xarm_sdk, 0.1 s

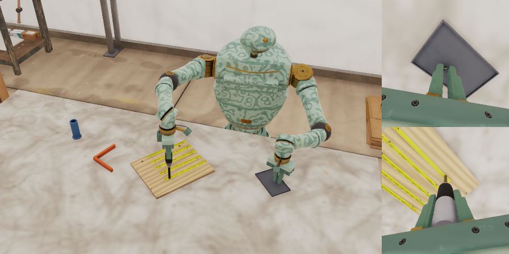R 686 -292 167, 0 0 -100, 97 25 0, 30. L 606 183 32, 1 0 -100, -46 -89 -1, 9. Base. Camera 1832 58 1240, -77 -17 -61, -22 98 0
right.set_servo_cartesian([685.9, -291.8, 166.7, -179.8, 0.1, 104.7])
right.set_gripper_position(235)
left.set_servo_cartesian([606.1, 182.6, 31.9, -179.7, -0.5, -27.4])
left.set_gripper_position(71)
base.move(0.0, 0.0, 0.0)

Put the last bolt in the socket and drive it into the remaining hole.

right.set_servo_cartesian([686.0, -292.3, 162.5, -179.8, -0.2, 104.7])
right.set_gripper_position(160)
left.set_servo_cartesian([595.9, 188.1, 42.4, -179.7, -0.3, -27.4])
left.set_gripper_position(63)
